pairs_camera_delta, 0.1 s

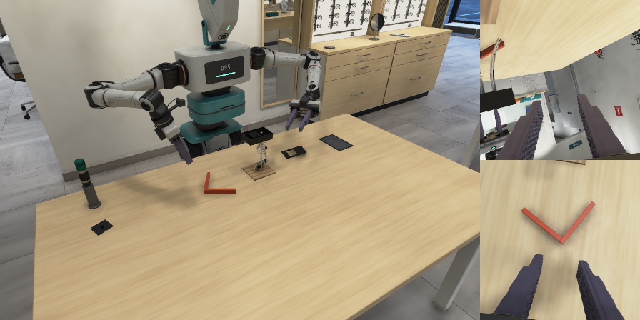R -204 -11 1155, 32 71 63, 49 45 -75, 47. L 228 -138 1284, -44 69 -57, 86 15 -48, 47. Base. Camera 784, -3 -85 -53

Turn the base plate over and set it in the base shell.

R: position x=+0 y=+0 z=+0 rotation rx=+0.0 ry=+0.0 rz=+0.0 | L: position x=+3 y=+26 z=+69 rotation rx=+4.3 ry=+13.7 rz=-4.2 | base forward=+0 left=+0 turn_left=+0.0
